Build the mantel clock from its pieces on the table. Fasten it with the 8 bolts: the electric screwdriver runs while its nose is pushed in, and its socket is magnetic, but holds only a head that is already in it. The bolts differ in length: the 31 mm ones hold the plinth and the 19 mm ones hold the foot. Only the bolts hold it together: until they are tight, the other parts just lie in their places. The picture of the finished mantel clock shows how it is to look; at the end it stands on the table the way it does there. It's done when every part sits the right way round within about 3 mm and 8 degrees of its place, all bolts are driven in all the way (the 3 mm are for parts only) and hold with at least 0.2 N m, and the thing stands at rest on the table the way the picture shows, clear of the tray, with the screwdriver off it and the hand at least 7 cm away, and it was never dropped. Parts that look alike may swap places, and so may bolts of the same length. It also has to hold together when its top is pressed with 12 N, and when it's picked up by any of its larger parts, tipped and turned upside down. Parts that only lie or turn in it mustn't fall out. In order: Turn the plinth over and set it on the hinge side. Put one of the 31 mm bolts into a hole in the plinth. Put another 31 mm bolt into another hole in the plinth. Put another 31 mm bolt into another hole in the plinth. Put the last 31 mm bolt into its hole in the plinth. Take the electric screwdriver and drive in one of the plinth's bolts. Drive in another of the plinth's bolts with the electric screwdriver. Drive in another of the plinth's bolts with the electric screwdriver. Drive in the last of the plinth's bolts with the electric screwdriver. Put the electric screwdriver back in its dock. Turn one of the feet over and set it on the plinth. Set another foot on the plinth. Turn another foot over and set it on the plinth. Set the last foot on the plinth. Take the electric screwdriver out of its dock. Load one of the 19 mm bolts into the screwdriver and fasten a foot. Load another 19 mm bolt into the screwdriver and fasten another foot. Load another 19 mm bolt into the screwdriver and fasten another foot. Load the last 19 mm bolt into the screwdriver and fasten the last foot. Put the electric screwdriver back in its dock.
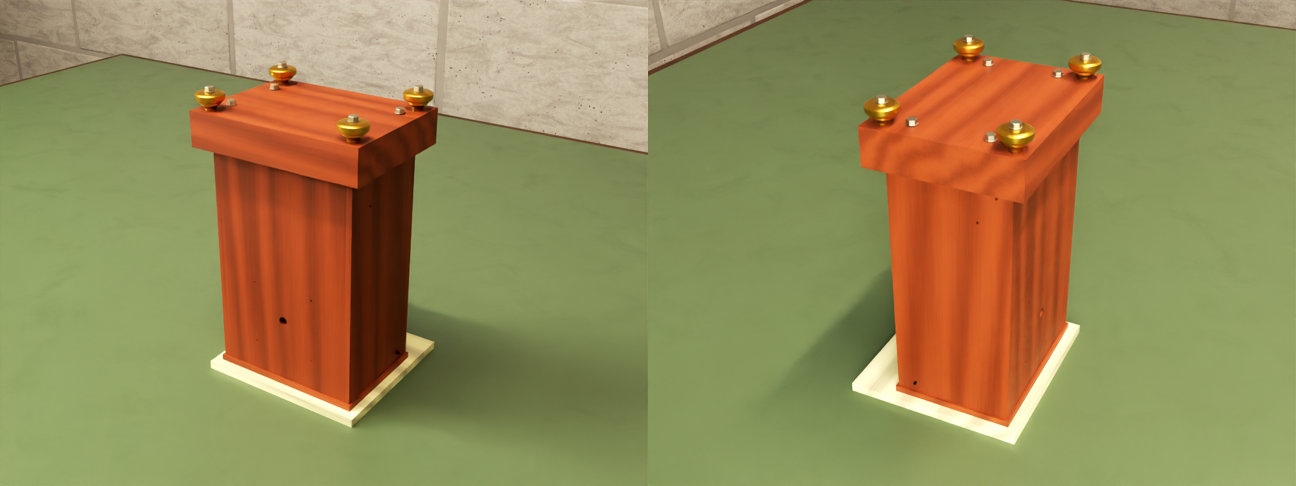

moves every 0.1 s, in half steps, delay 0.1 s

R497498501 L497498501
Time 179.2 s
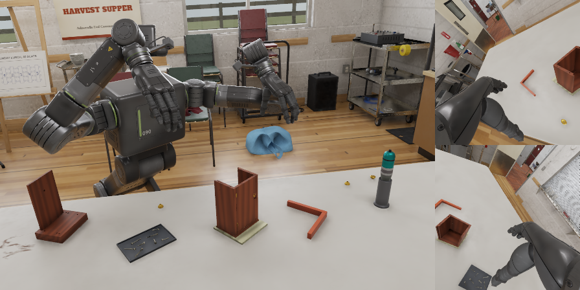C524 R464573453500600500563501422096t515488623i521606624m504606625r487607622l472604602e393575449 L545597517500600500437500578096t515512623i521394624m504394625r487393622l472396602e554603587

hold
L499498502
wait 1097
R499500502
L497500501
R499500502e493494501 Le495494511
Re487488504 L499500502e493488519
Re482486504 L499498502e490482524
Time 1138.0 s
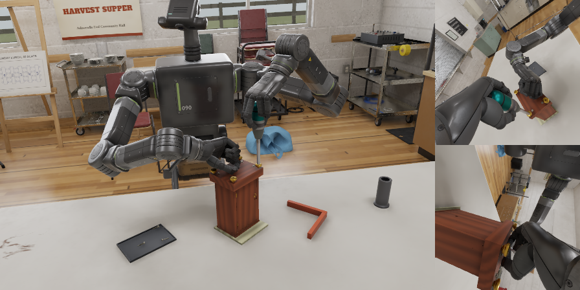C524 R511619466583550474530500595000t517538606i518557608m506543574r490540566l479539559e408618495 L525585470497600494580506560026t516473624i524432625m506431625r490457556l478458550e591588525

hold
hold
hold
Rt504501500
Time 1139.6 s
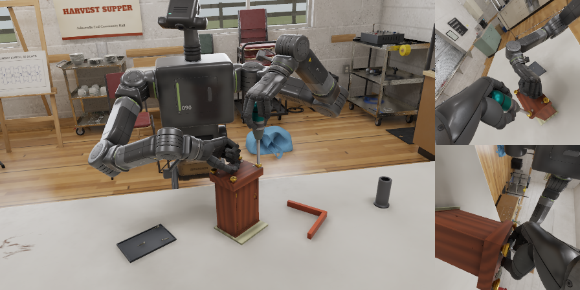C524 R511619466583550474530500595000t518537606i519557608m506543574r490540566l479539559e408618495 L525586470497600494580506560026t516473624i524432625m506431625r490457556l478458550e591588525

hold
R497510501
hold
hold
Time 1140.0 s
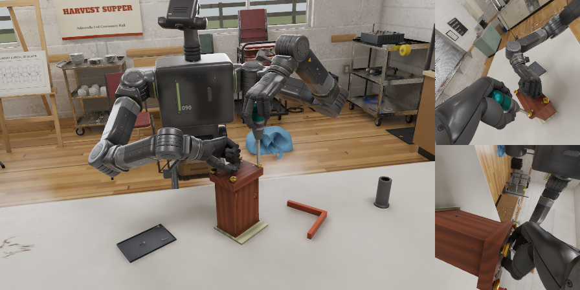C524 R511619466583550474530500595000t517537606i519556608m506543574r490540566l479539559e408618495 L525586470497600494580506560026t515473624i524432625m506431625r490457556l478458550e591588525

L497504501
hold
L497504501500502500500
hold
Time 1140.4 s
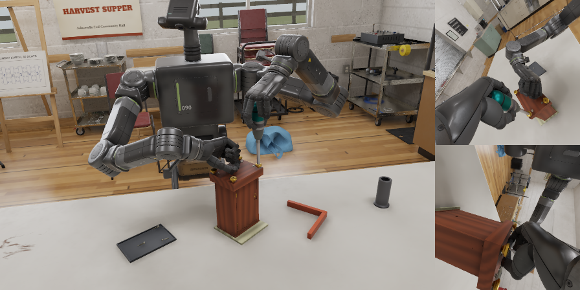C524 R511619466583550474530500595000t517537606i519556608m506543574r490540566l479539559e408618495 L525586470497600494580506560026t516473624i524431625m506431625r490457556l478458550e591588525

hold
Ri500499499 Lt494474490i499514496
hold
hold
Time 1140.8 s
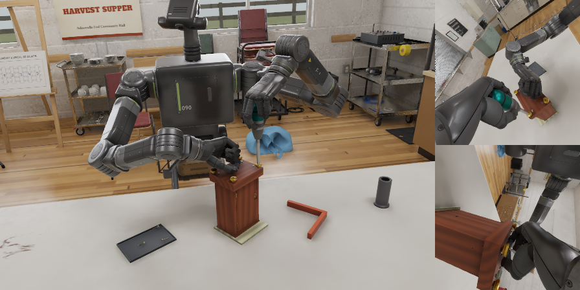C524 R511619466583550474530500595000t517537606i519556608m506543574r490540566l479539559e408618495 L525586470497600494580506560026t518472624i524431625m506432625r490457556l478458550e591588525

Lt499474491i498512497
Rt503501500 L497506501
Ri500499500
L497506501501502498500t501474491
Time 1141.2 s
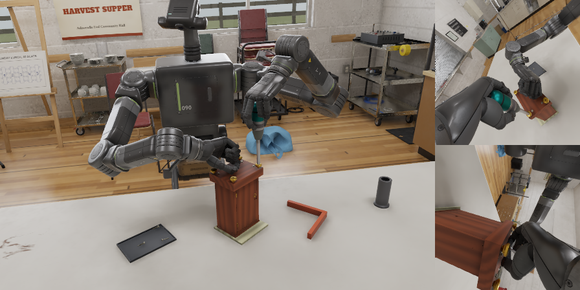C524 R511619466583550474530500595000t517538606i519556608m506543574r490540566l479539559e408618495 L525586470497600494580507560026t516472623i524432625m506431625r490457556l478458550e591588525

Lt497474491i498513496
L497498501500500500500t489476491
Lt485480492i498511497m501516494
Li498510497
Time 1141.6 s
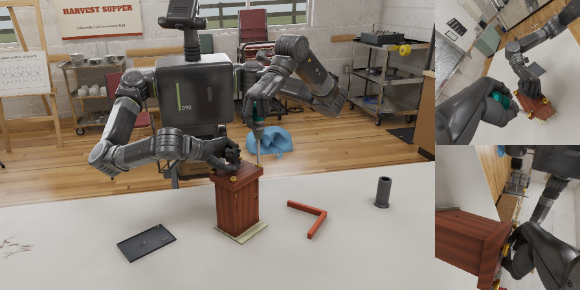C524 R511619466583550474530500595000t517538606i519556608m506543574r490540566l479539559e408618495 L525586470497600494580506560021t525468623i524434625m506431625r490457556l478458550e591588525

Lt485479491m500515494
Lt485478491i499509497
Lt485477491i499508498
Ri500499500 Lt485477491
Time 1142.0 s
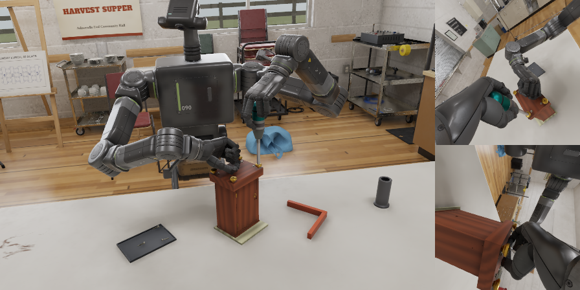C524 R511619466583550474530500595000t517538606i519556608m506543574r490540566l479539559e408618495 L525586470496600495580506560022t523470623i524435624m506431625r490457556l478458550e591588525

Ri500500499 Lt484477491
Ri500500499
Ri500501500 Lt484477491
Ri500500501 Li499507498
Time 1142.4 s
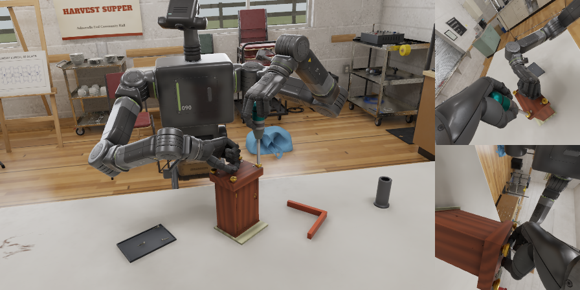C524 R511619466583550474530500595000t517538606i519557607m506543574r490540566l479539559e408618495 L525586470496600495580506560022t522470623i524435625m506431625r490457556l478458550e591588525

R496508503 Lm500515494
R496510503
Li498506498
Rt503500500
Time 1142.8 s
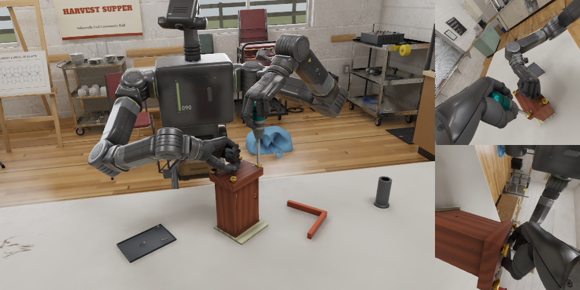C524 R511619466583550474530500595000t518538606i519556608m506543574r490540566l479539559e408618495 L525586470496600496580506560023t522471623i525435625m506431625r490457556l478458550e591588525

hold
Li499506498
Lt485476490
hold
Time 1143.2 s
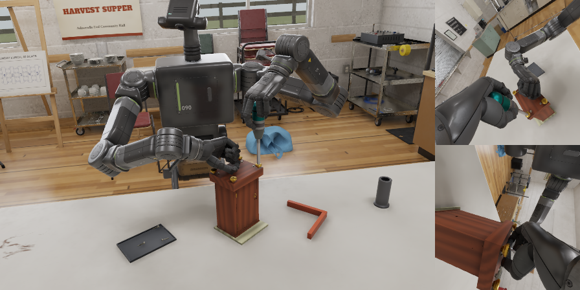C524 R511619466583550474530500595000t518537606i519556608m506543574r490540566l479539559e408618495 L525586470496600496580506560023t522471623i524435624m506431625r490457556l478458550e591588525

Lm500515494
Ri500501501
hold
hold
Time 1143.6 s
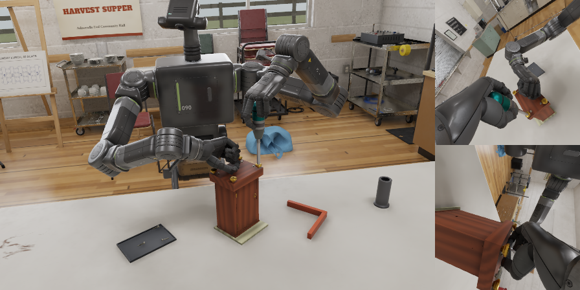C524 R511619466583550474530500595000t518537606i519556608m506543574r490540566l479539559e408618495 L525586470496600496580506560023t522471623i524435624m507431625r490457556l478458550e591588525

Rt502501500
Li499505498
hold
Li499505499
Rt502500500i499502501
hold
L500500496
hold
L500500496
L500500496t489483494i499503499m500510496
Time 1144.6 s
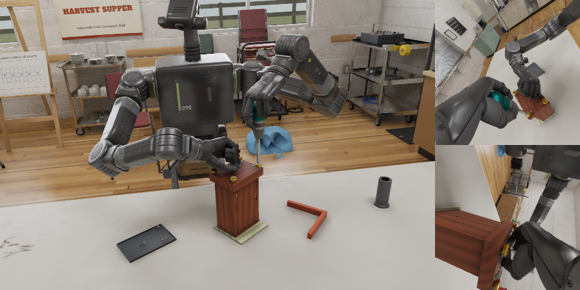C524 R511619466583550474530500595000t518538606i519557608m506543574r490540566l479539559e408618495 L525585470496600496580506560023t522471623i525435625m507431625r490457556l478458550e591588524

Lt496495499i500501500m500503499
Lt500501500i500499500m500499500
Lt499501500i500499500m500499500
Rt502500501 Lt498502500i500498500m500498500
Lm500499500
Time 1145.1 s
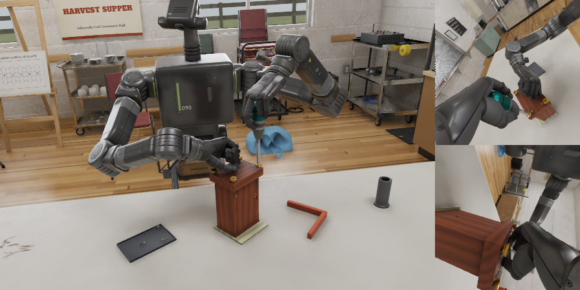C524 R511619466583550474530500595000t518538605i519557608m506543574r490540566l479539559e408618495 L525586470496600495580506560027t524473624i525433625m507429625r490457556l478458550e591588524

Lt498503500i500497500m500497500
Rt502499501 Li499497500m500499500
Lt498502500
Li500499500m500501500
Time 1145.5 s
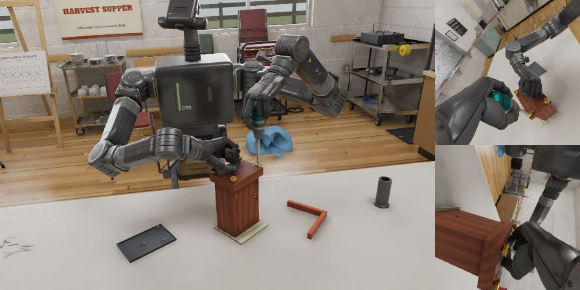C524 R511619466583550474530500595000t518538606i518557608m506543574r490540566l479539559e408618495 L525586469497600494580506560032t522476624i525430625m508427625r490457556l478458550e591588525

Lt498503500i500498500m500499500r500501502l500501501
L499496502502498501500t496503500i500497500m499499500r500502506l500502505
L501496503504498500500t496503500i499497500m499498500r500501505l500501504
Lt496502501r500501503l501501506
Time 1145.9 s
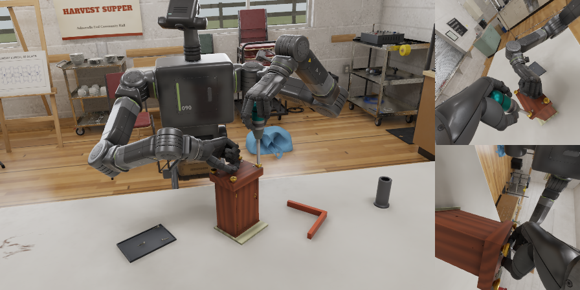C524 R511619466583550474530500595000t518538606i518557608m506543574r490540566l479539559e408618495 L525586470497600494580506560036t520478624i525428625m507427625r490458558l478459552e591588525

Rt502498501 L499498502r500502503
Lr500502504l500501504
Ri500501502 Lt499500500
hold
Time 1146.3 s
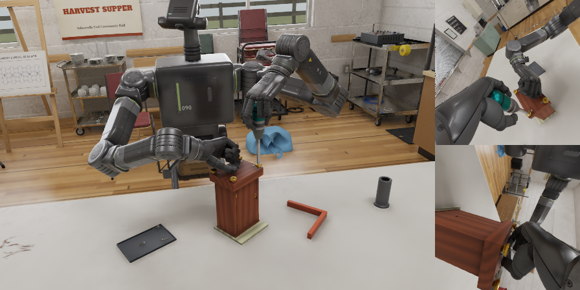C524 R511619466583550474530500595000t518538606i518557608m506543574r490540566l479539559e408618495 L525585470497600496580505560040t516480624i524426625m507426625r490460563l479461558e591588524

Lr500499501
Ri499502502 Lr500499501
Lr500499501
hold
Rt501499501
hold
Ri499502501
hold
Lt499501500i500499500m500499500
hold
Lt500499500i500501500m500501500
Lt500497500i500501500m500501500
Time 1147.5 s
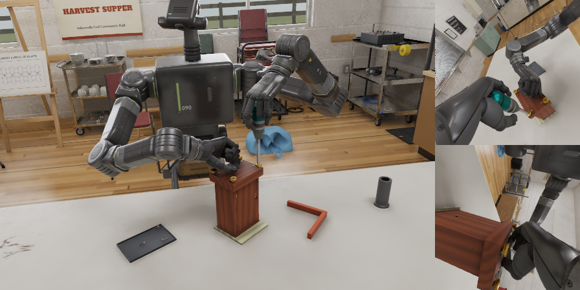C524 R511619466583550474530500595000t518538606i518557608m506543574r490540566l479539559e408618495 L525585470497600496580505560041t515481624i524425625m507425625r490460566l478461559e591588524

Lt501491499i499504500m500504500r500500499l501500499
Lt501484497i499507499m499507498r500500497l501500497
Lt501485497i499508499m499508498
Lt501488497i500507499m500507498r500500497
Lt500491498i500505499m500506499r500500497l500500498
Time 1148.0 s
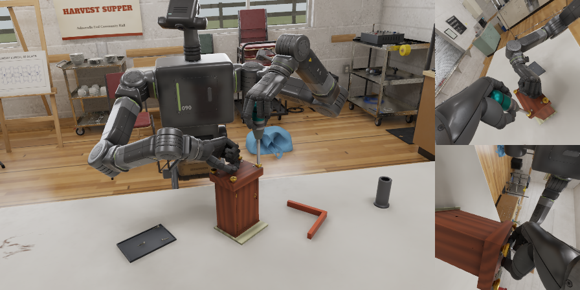C524 R511619466583550474530500595000t518538606i518557608m506543574r490540566l479539559e408618495 L525586470497600496580505560028t516473623i523430625m506429624r490460563l479461557e591588524

Lt501482495i499509498m500509498l500499498
Lt502476491i498512497m500512496r500500497l500499498
Ri499502501 Lt502475491r500499497l500499498
Lt502474490i499514496m500514495l500499498
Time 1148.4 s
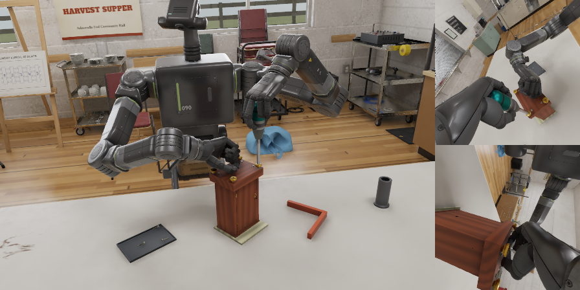C524 R511619466583550474530500595000t518538606i518557608m506543574r490540566l479539559e408618495 L526585470497600496580505560027t515472623i523431625m506429625r490460560l479460554e591588524

Lt502474491m499515495r500499498l500499498
Lr500499498l500499498
hold
hold
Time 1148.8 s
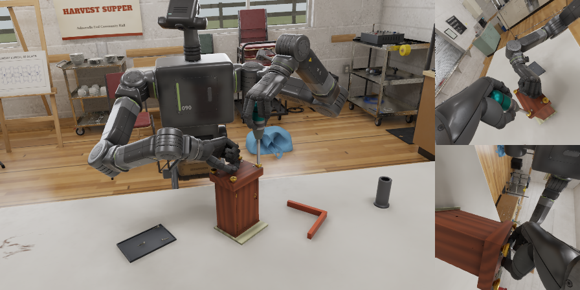C524 R511619466583550474530500595000t518538606i518557608m506543574r490540566l479539559e408618495 L526585470497600496580505560026t515472624i524431625m506430625r490458557l478459551e591588524

Lt503474490m500514495r499499499
Rt501498501
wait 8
Li497514496
hold
Rt501499501
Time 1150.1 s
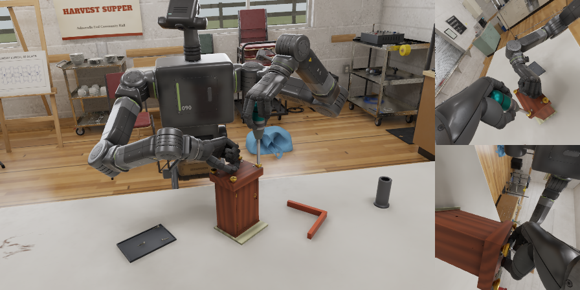C524 R511619466583550474530500595000t517537606i518557608m506543574r490540566l479539559e408618495 L526585470497600496580505560026t515472624i523431625m506430625r489458556l478458551e591588524

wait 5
Ri500502501
hold
hold
hold
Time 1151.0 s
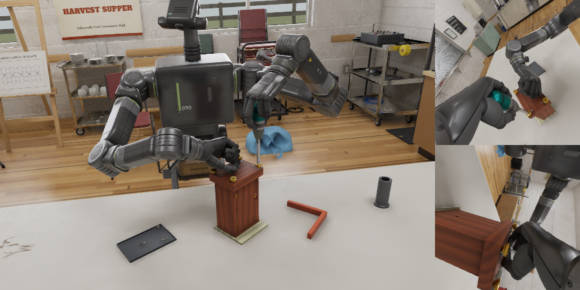C524 R511619466583550474530500595000t517537606i518557608m506543574r490540566l479539559e408618495 L526585470497600496580505560026t515472624i523431625m506430625r489458556l478458551e591588524

hold
hold
hold
hold
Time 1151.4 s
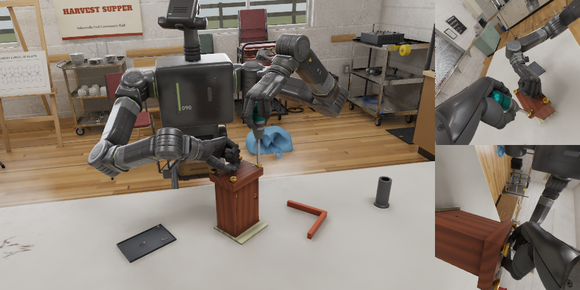C524 R511619466583550474530500595000t518538606i519557608m506543574r490540566l479539559e408618495 L526585470497600496580505560026t515472624i523431625m506430625r489458556l478458551e591588524

hold
hold
hold
Ri500501501
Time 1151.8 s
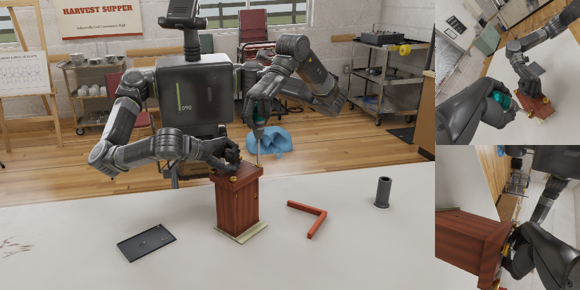C524 R511619466583550474530500595000t518538606i519557608m506543574r490540566l479539559e408618495 L526585470497600496580505560026t516472624i523431625m506430625r489458556l478458551e591588524

hold
hold
hold
hold
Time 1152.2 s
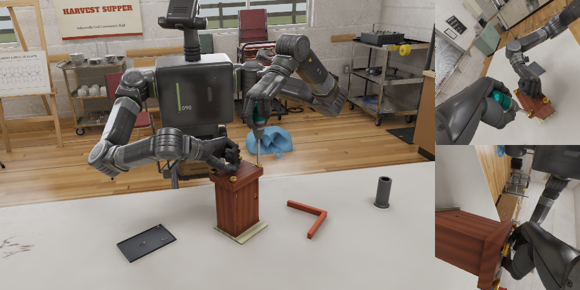C524 R511619466583550474530500595000t518537606i519557608m506543574r490540566l479539559e408618495 L526585470497600496580505560026t516472624i523431625m506430625r489458556l478458551e591588524

hold
hold
hold
hold
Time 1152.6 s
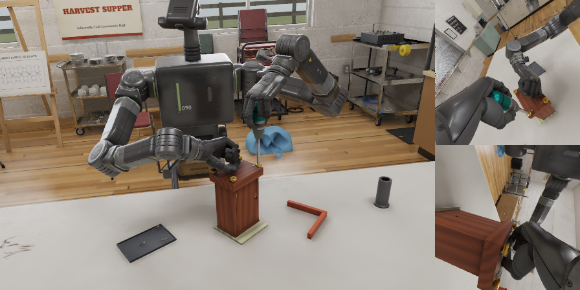C524 R511619466583550474530500595000t518537606i519557608m506543574r490540566l479539559e408618495 L526585470497600496580505560026t516472624i523431625m506430625r489458556l478458551e591588524

Lt502474490
hold
Ri499501502
hold
